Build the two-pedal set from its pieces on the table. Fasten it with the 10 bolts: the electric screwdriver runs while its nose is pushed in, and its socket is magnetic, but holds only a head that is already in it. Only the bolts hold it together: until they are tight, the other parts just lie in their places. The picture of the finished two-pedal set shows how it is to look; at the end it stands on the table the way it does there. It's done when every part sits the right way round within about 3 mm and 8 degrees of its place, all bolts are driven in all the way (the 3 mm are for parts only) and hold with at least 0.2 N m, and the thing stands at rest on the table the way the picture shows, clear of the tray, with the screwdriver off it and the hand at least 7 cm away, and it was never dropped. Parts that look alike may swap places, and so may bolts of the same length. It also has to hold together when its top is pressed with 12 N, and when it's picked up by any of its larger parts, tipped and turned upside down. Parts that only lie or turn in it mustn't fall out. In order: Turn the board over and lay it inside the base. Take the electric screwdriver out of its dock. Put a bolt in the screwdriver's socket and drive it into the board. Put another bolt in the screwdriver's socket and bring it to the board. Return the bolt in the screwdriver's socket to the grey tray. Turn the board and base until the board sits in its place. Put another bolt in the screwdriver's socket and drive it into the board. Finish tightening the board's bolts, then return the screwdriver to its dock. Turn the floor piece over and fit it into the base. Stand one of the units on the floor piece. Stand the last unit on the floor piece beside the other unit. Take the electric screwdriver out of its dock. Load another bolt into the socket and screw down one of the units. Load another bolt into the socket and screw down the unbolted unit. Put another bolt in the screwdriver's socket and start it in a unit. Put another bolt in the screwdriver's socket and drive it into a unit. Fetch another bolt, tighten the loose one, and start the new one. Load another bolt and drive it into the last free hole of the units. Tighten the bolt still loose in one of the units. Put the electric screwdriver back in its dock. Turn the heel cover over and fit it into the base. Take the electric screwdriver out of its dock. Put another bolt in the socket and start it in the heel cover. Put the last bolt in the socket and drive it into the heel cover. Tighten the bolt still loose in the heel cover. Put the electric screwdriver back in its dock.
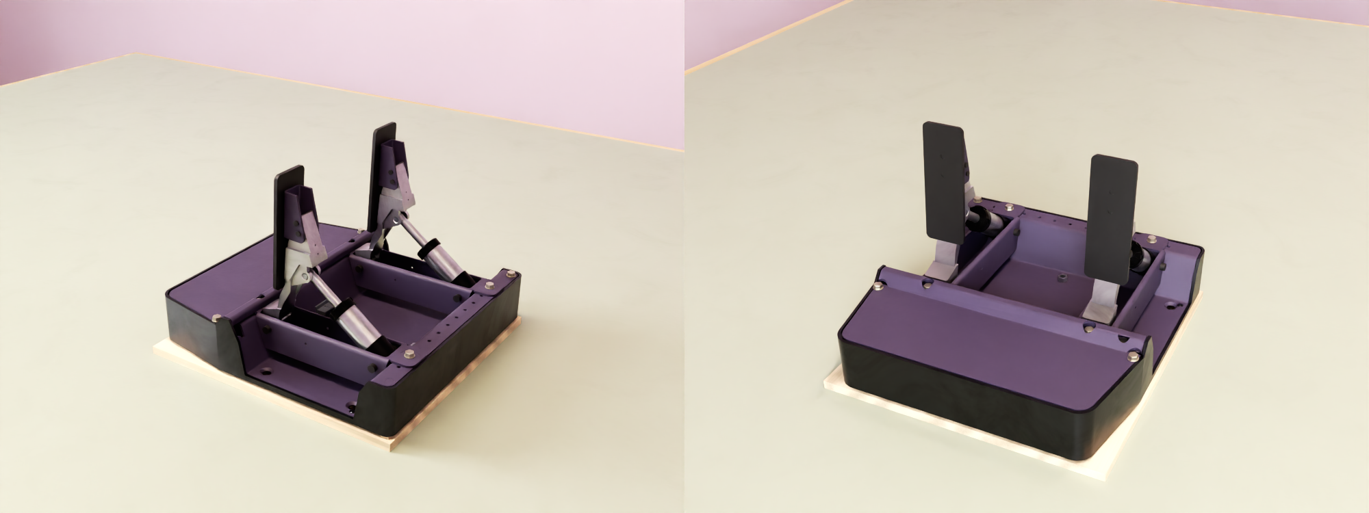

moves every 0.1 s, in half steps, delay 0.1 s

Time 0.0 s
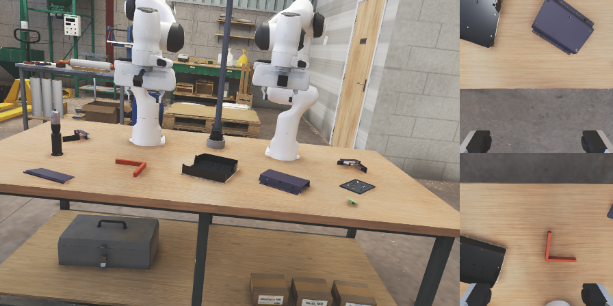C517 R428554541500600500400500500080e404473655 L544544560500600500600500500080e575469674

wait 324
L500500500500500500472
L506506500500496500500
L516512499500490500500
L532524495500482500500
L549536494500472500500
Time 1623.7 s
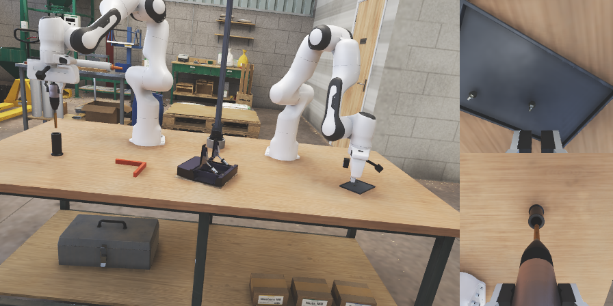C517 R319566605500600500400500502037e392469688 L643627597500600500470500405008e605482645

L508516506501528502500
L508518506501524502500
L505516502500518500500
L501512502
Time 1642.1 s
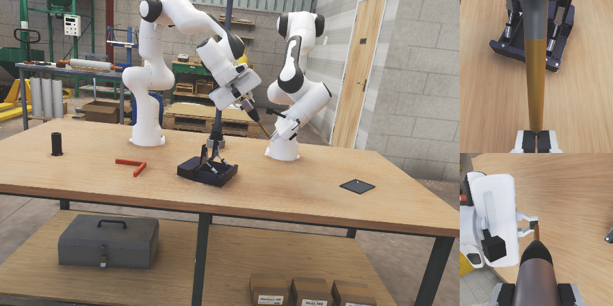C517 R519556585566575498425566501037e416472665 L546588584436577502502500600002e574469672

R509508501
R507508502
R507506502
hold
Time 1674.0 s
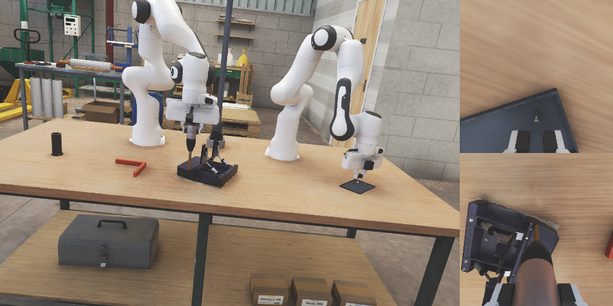C517 R468585568500600500400500502037e412474655 L654627609500600500592500540011e608482649

hold
hold
R500502500
R500500500
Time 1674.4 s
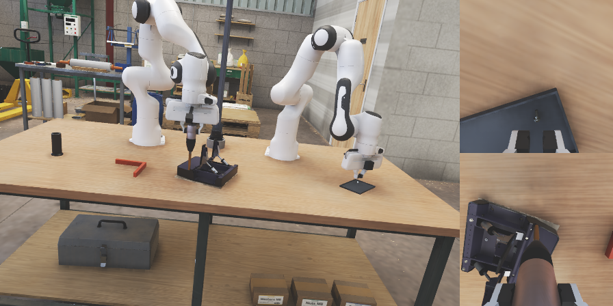C517 R467585568501600500400501502037e412474655 L654627609500600500592500540011e608482649

R500498500
hold
R500500500
hold
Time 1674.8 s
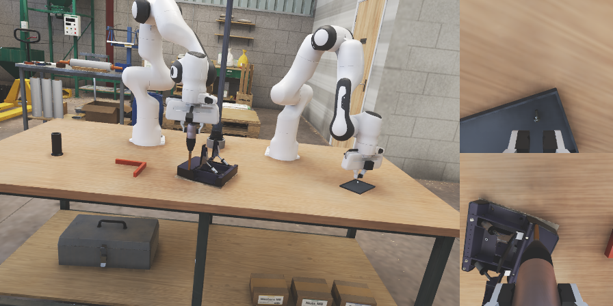C517 R467584568501600500400501502037e412474655 L654627609500600500592500540011e608482649

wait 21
L500504500500498500500
L500512500500496500500
L500518500500494500500
L501518502500494500500
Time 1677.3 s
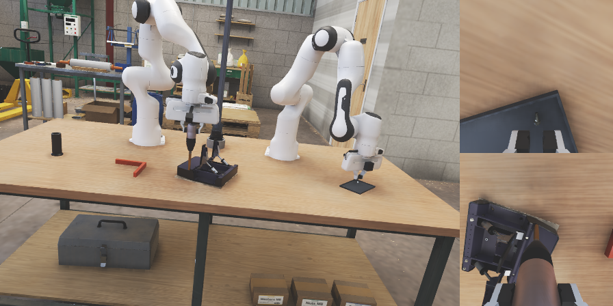C517 R467584568501600500400501502037e412474655 L654628609500600500591500541011e609483648

L502516499
L502514499
L500510500
L501506502
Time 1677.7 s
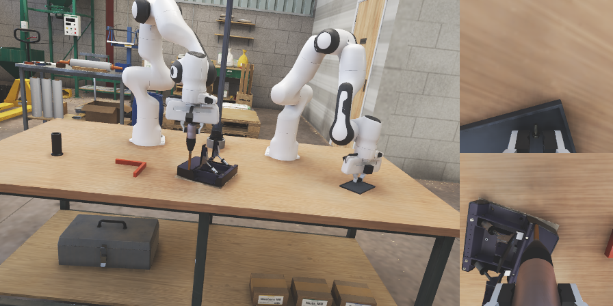C517 R467584568501600500400501502037e412474655 L654632609500600500590500543011e611485645

hold
L500504500
L500502500
hold
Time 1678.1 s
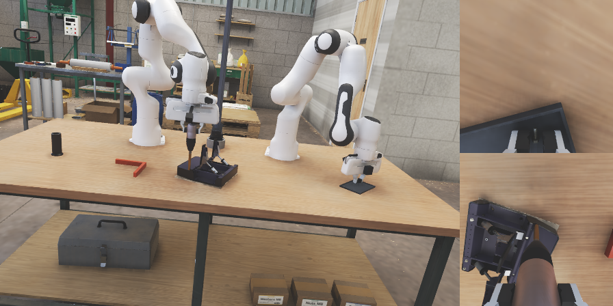C517 R467584568501600500400501502037e412474655 L654633610500600500590500543011e612486645

L500500500
L500500500500498500497
hold
L500500500500500500506
L499500498500500500497
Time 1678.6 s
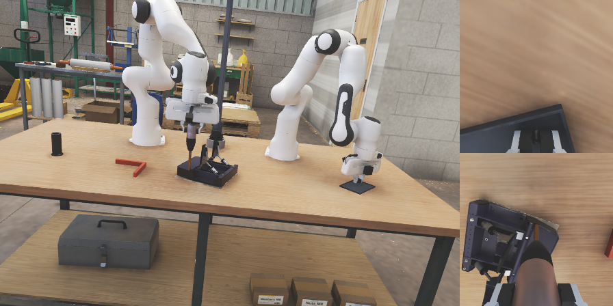C517 R467584568501600500400501502037e412474655 L654633610500600500590500544007e612486645

hold
hold
hold
hold
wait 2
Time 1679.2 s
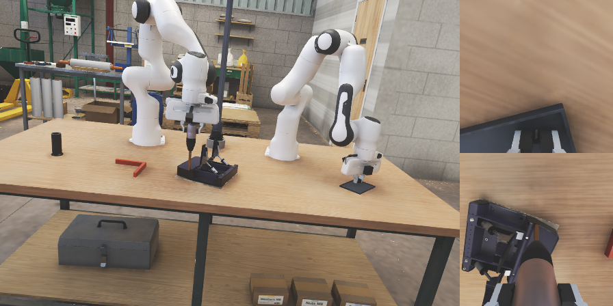C517 R467584568501600500400501502037e412474655 L654633609500600500590500544006e612486645

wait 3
L498500501
L500500500500498500500
L502500499500492500500
L504500499500482500500
L505498496500472500500
L504498494500470500500
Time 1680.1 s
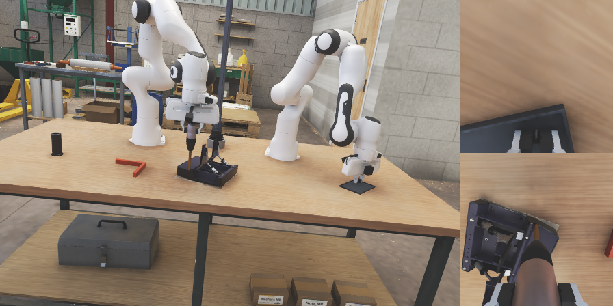C517 R467584568501600500400501502037e412474655 L654633609500600500587500550006e612486644

L502500495500476500500
L501500497502484499500
L500500500
L500500500500498500505
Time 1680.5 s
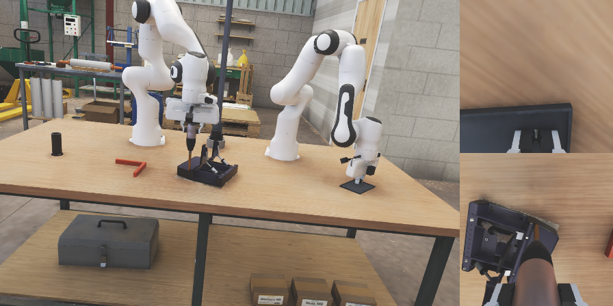C517 R467584568501600500400501502037e412474655 L655633608500600500576500565006e610486643

hold
hold
hold
hold
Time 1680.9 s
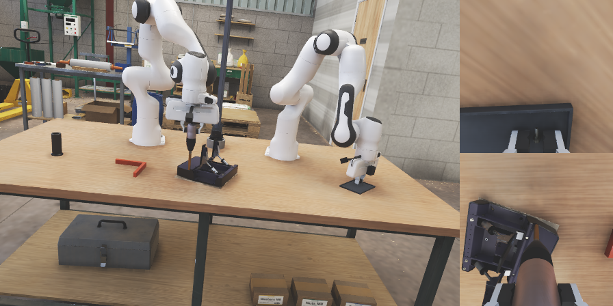C517 R467584568501600500400501502037e412474655 L655633608500600500575500566011e610486643

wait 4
L500498500
L500494500500502500500
L500490500500504500500
L500488500500510500503
L501488502500522500500
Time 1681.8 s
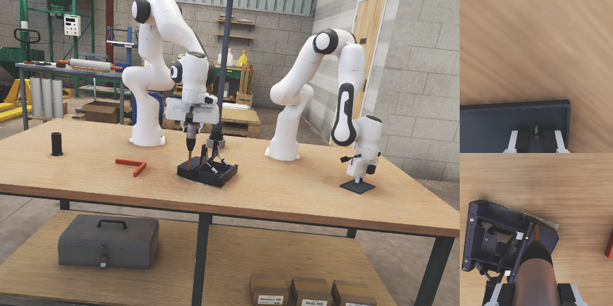C517 R467584568501600500400501502037e412474655 L655632609500600500576500565011e610485644

L501490502500536500500
L498494501500550500497
L498496501500560500500
L499498503500564500500
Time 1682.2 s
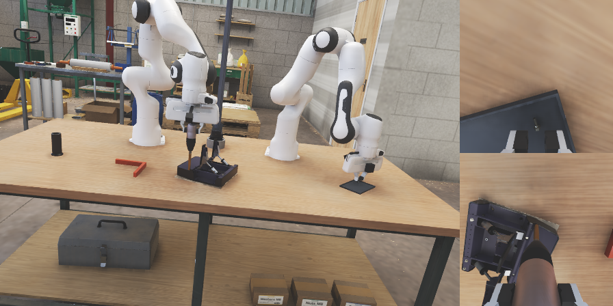C517 R467584568501600500400501502037e412474655 L655630609500600500593500537014e610484646

L499498503498566501497
L497498503499566503500
L499496503501564502500
L498496501500564500500
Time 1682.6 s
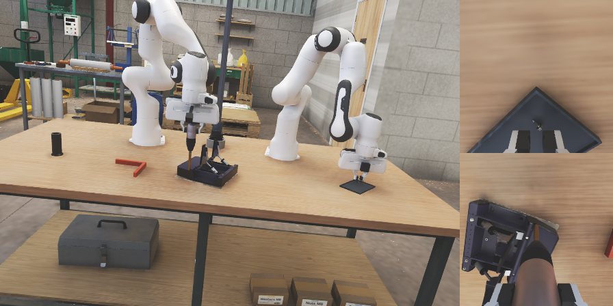C517 R467584568501600500400501502037e412474655 L654629609500600500599500488011e612483650

L498498501500564500500
L499498503498566501503
L499498503498566501500
L499498503500564500500
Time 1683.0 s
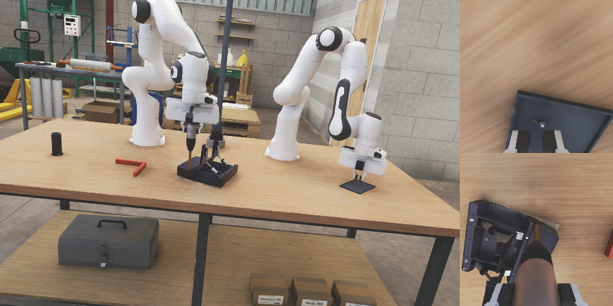C517 R467584568501600500400501502037e412474655 L654628610500600500581500442012e614483653

L498498501500564500497
L501498502501564502500
L499498503501564502500
L498498501498564501500
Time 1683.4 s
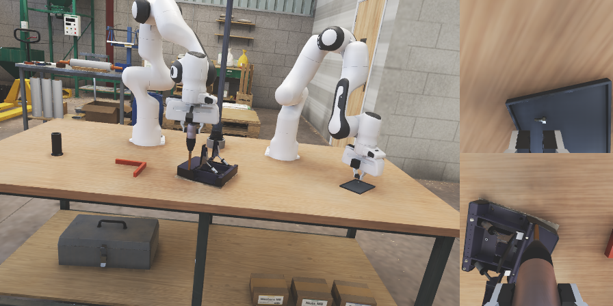C517 R467584568501600500400501502037e412474655 L654628610500600501544501410011e616483656

L498498501498564501500
L499498503500564500500
L499498503500566500500
L498498501499566503503
